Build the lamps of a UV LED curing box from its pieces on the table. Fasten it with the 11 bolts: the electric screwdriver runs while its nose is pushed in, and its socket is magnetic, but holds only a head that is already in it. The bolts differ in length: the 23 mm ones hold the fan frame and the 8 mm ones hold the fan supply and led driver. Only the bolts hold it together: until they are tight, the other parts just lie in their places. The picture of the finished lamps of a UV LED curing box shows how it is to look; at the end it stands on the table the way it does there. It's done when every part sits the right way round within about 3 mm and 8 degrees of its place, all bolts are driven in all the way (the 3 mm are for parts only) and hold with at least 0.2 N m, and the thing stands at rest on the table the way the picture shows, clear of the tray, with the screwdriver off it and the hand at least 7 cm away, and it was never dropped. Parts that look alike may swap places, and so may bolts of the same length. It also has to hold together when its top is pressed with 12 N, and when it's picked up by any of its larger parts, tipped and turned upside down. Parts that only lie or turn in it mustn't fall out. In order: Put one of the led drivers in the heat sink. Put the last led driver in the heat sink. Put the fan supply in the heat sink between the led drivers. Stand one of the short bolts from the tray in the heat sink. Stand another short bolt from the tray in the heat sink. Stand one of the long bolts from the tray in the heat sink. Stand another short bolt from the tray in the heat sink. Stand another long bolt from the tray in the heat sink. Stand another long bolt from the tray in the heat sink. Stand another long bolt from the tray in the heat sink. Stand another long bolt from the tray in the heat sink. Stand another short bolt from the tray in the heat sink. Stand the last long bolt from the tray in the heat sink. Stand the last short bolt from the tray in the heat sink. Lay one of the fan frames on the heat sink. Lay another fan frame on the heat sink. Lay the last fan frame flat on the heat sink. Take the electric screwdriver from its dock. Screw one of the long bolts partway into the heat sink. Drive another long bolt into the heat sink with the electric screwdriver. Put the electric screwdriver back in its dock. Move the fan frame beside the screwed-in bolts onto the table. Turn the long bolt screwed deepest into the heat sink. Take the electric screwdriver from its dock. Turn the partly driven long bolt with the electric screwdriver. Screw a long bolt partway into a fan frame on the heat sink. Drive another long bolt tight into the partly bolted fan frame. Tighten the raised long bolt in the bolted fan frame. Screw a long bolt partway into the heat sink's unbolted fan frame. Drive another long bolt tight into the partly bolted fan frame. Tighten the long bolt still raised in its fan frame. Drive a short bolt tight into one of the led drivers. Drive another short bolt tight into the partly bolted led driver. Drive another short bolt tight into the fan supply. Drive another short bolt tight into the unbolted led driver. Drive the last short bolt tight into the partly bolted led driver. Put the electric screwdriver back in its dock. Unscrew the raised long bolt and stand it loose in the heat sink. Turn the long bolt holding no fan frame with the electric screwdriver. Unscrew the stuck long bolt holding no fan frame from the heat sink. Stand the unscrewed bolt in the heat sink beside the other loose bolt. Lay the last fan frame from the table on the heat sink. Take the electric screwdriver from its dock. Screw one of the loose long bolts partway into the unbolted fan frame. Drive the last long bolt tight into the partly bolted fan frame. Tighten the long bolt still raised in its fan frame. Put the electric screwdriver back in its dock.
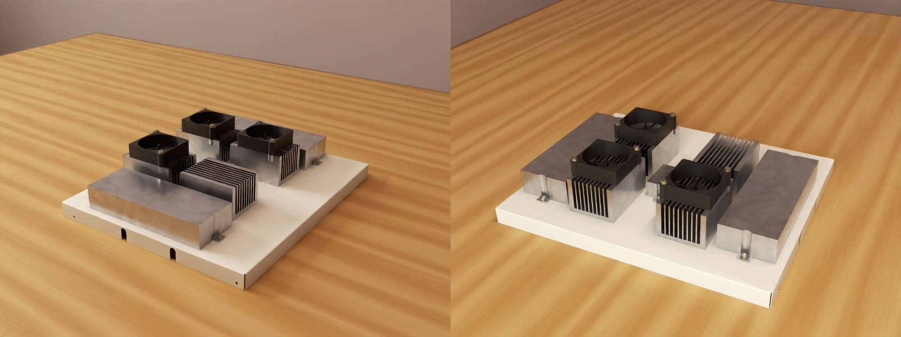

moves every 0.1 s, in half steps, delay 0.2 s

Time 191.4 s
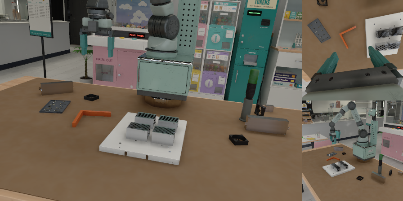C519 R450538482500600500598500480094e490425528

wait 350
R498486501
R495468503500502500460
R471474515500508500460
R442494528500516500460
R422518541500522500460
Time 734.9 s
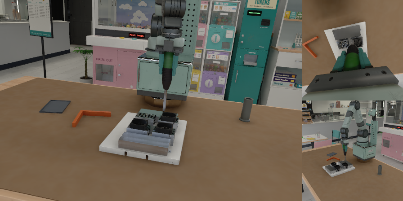C519 R517549471500600500598500479037e511425520

hold
hold
hold
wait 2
R500500500
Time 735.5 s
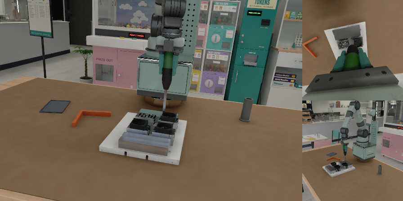C519 R517549471500600500598500479037e511425520

R500484500
R493468500
R471458496
R448460494
R435474494
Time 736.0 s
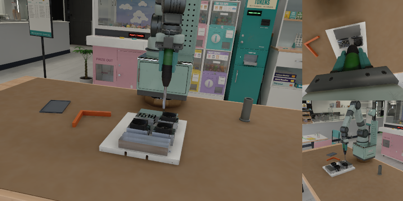C519 R515544470500600500598500479037e511423524

R438492494
R453508496
R470516499
R488514501
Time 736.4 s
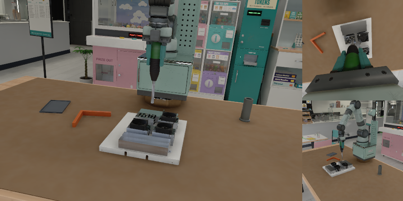C519 R503541469500600500598500479037e507423525

R496508501
R500504500
R499504498
R499504498
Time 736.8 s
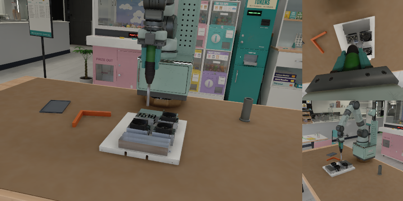C519 R501544469500600500598500479037e506424523

hold
R500500500
hold
hold
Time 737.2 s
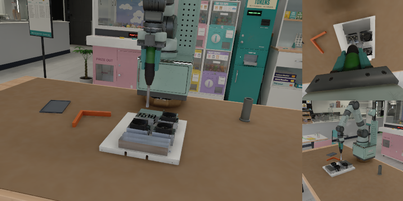C519 R501545469500600500598500479037e506424522

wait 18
R500506500
R500514500
R501520502
R501520502
R498520501500498500500
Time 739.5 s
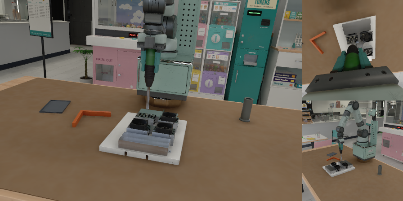C519 R501548469500600500598500479037e506425520

R498518501
R498514501
R500508500
R502506499
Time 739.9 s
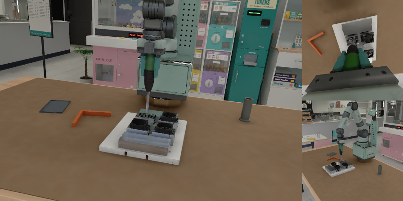C519 R501552470500600500598500480037e505427516

R502506499
R500506500
R498510501
R499510503
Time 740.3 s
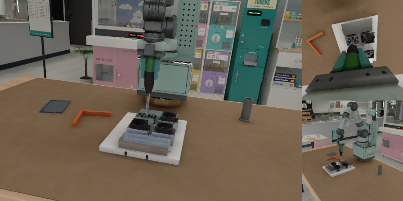C519 R501553469500600500598500480037e505427515

R501512502
hold
hold
hold
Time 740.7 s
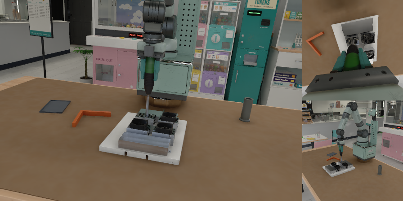C519 R501554469500600500598500480037e505428514

hold
hold
hold
hold
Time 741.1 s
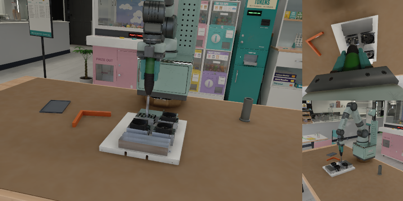C519 R501554469500600500598500480037e505428514

hold
hold
hold
hold
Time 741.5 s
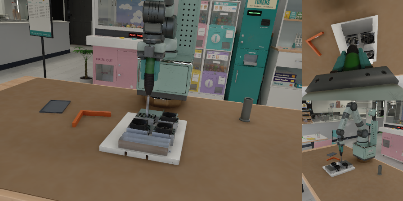C519 R501554469500600500598500480037e505428514

hold
hold
R498494501
R498478501
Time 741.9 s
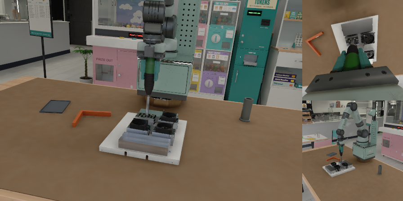C519 R501554469500600500598500480037e505428514

R502458499
R507438495
R525432483
R550440463
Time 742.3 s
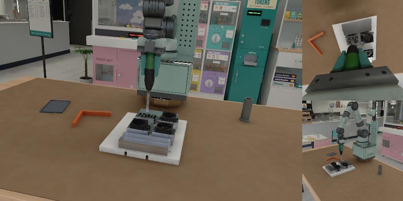C519 R501547469500600500598500480037e506425520

R570456454
R582466454
R579480463
R573492472
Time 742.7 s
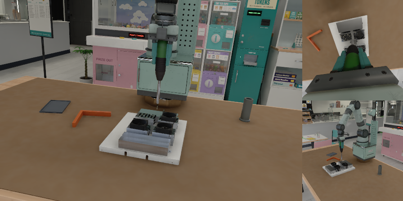C519 R514537461500600501598500480037e511424522

R552504481
R531514489
R514516495
R506510501
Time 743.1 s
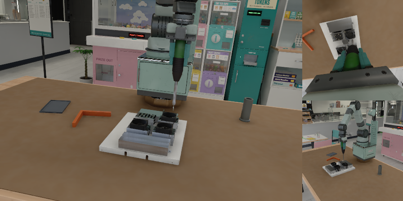C519 R526538457500600500598500480037e514426517

R501504502
R500504500
R502504499
R500504500
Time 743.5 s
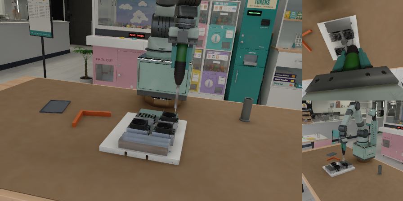C519 R526540457500600500598500480037e514426516

R500502500
hold
hold
hold
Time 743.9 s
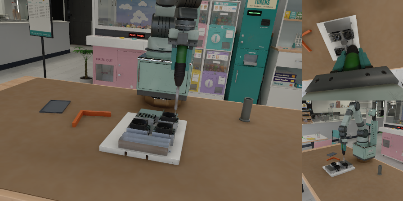C519 R526541457500600500598500480037e514427515

hold
hold
hold
hold
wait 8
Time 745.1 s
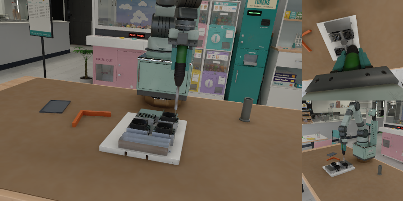C519 R526541457500600500598500480037e514427515

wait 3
R500500500
R501504502500502500500
R501508502
R501510502
R498508501
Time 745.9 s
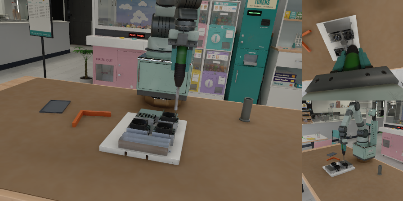C519 R527542457500600500598500479037e515427515

R498508501
R498508501
R501510502
R501508502
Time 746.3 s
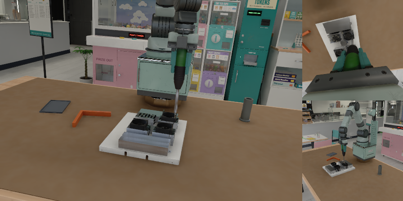C519 R526544457500600500598500479037e515428513

R500508500
R500508500
R500510500
R500508500
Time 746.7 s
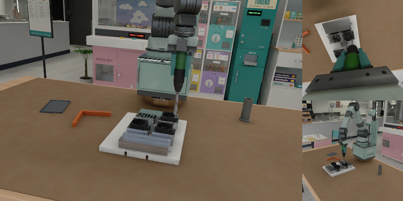C519 R526547457500600500598500479037e515429512

R499508498
R500498500
hold
hold
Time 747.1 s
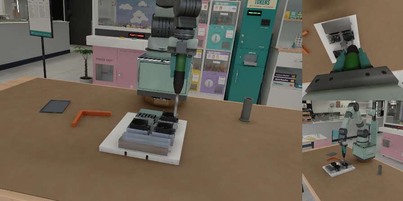C519 R526548457500600500598500479037e515429511

hold
hold
hold
hold
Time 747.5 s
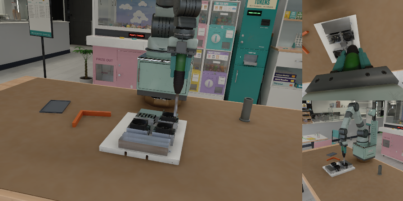C519 R526548457500600500598500479037e515429511

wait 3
R499500498
hold
R498500497
hold
R498498497
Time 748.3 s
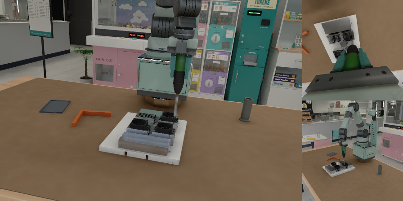C519 R526548457500600501598500479037e515429511

hold
R498500497
hold
hold
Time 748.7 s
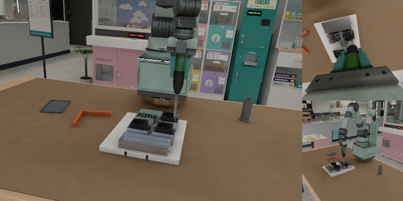C519 R526548456500600501598500479037e514429511

R501500502
hold
R501500502
hold
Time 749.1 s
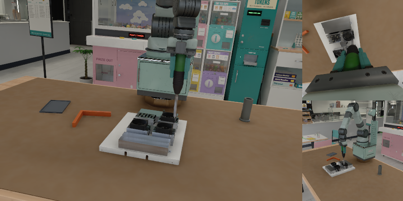C519 R526548457500600500598500479037e515429511

hold
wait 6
Re508498502
hold
hold
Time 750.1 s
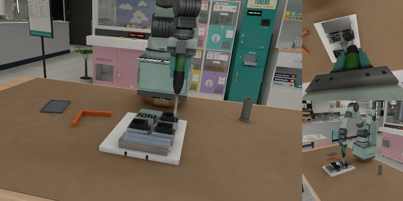C519 R526548457500600500598500479037e515429511

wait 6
R501502502
R499504503
R499506503
hold
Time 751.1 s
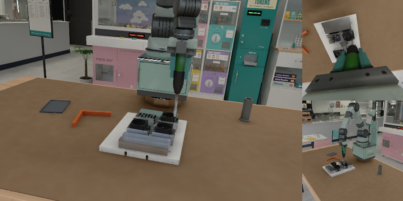C519 R526548457500600500598500479037e516429511

R500506500500498500500
hold
R500506500500500500500
hold
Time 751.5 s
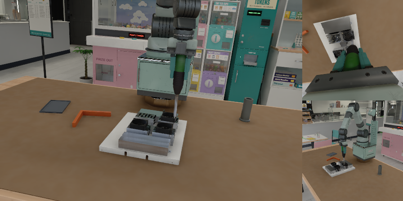C519 R526548457500600500598500480037e516429511

R500506500
hold
R500506500
R500506500
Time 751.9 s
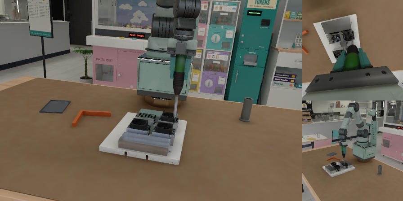C519 R526549457500600500598500479037e516429511

hold
R500506500
hold
R500506500
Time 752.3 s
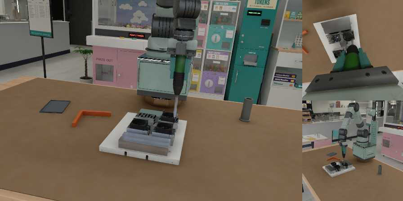C519 R526549457500600500598500479037e516429510

hold
R500506500
hold
R500506500
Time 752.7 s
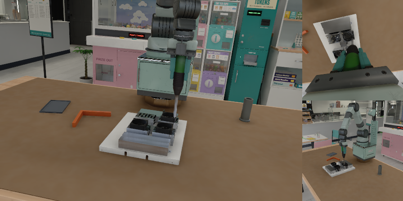C519 R526549457500600500598500479037e516429510

hold
R500506500
hold
R500506500
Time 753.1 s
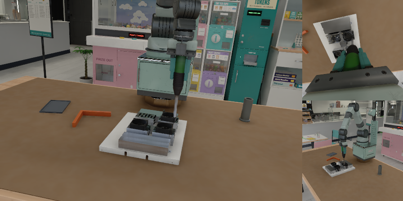C519 R526549457500600500598500479037e516430510

hold
R500506500
hold
R500506500
